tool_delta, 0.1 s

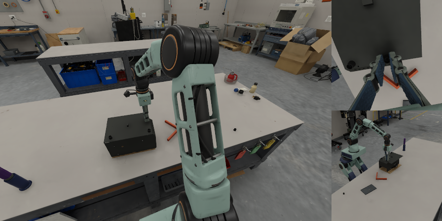R -116 509 538, 0 100 0, -31 0 95, 14. Base. Camera 691, 0 65 76, 100 0 0

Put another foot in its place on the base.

R501500502500500500486 B500500500
